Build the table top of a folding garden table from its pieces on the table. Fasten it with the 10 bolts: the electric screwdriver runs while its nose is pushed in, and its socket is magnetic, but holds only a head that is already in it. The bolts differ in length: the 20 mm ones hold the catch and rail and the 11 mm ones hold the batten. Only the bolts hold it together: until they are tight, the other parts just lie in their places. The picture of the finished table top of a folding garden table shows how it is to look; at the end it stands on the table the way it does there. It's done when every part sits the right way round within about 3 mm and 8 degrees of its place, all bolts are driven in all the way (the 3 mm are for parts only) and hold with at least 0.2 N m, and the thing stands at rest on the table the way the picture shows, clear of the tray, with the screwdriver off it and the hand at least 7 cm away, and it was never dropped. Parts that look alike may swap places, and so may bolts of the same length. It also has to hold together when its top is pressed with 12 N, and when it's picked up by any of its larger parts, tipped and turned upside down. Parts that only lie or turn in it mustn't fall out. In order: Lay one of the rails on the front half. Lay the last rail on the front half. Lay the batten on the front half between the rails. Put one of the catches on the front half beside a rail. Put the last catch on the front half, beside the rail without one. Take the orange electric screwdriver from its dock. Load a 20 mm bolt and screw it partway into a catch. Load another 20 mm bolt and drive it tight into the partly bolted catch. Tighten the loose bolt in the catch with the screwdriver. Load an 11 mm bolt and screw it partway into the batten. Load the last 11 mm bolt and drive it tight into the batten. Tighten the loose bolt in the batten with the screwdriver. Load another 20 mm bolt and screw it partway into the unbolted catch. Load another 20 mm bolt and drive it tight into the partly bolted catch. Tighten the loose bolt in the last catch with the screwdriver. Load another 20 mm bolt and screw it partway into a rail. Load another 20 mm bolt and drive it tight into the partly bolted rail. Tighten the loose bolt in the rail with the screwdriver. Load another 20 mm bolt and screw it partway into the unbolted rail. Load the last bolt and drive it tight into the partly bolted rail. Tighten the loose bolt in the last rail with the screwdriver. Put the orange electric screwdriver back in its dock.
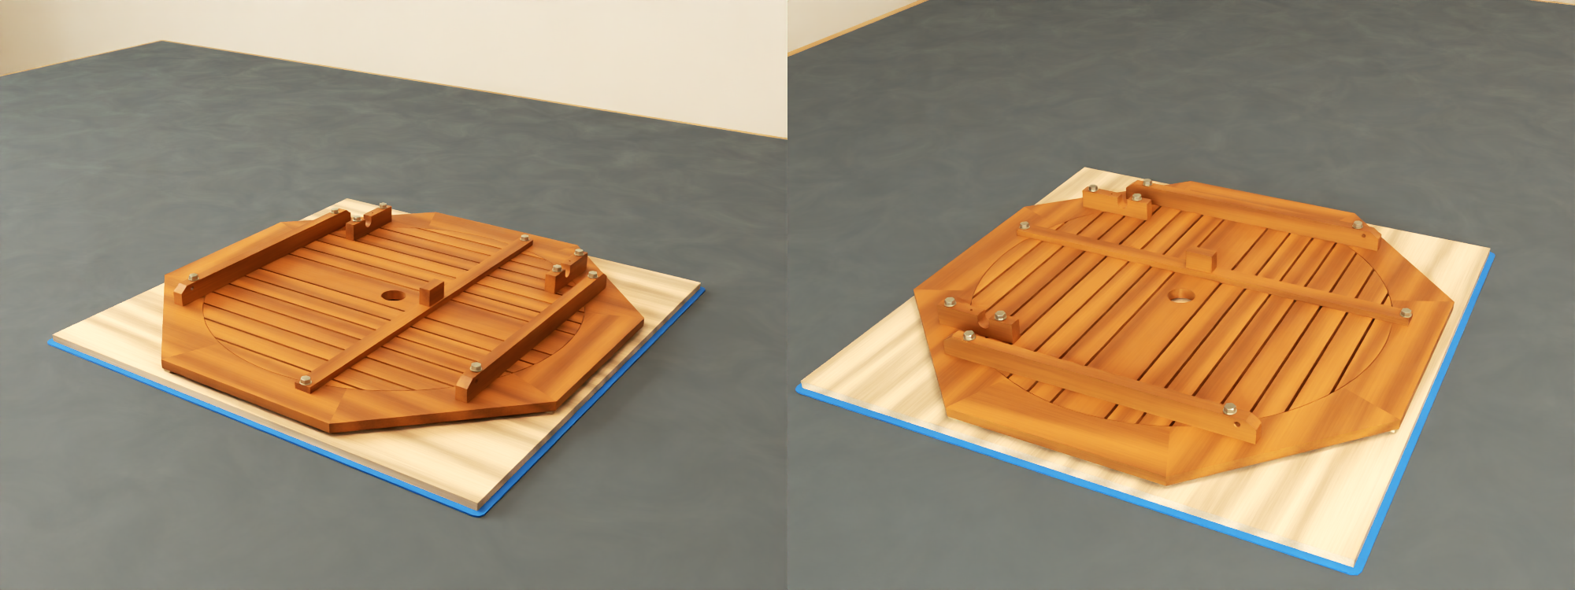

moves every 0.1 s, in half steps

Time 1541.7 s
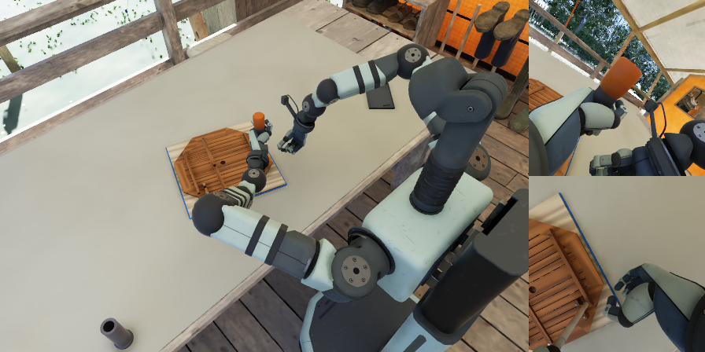C551 R500731460425554461539583540006t514526590i515553592m505537562r492534555e587654466 L495703461571496570570500429000t530447586i517469558m505470557r492472551e464667360

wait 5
L502498500
L502502500i501492490
L502504500
hold
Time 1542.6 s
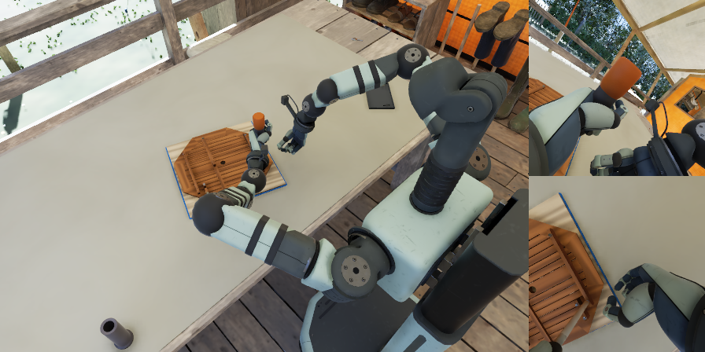C551 R500731460425554461539583540006t514526590i515553592m505537562r492534555e587654466 L495704462571496570570500429000t530447586i517469558m505470557r492472551e464667360

L504500499r499490494
Lm499491491
L502500498
hold
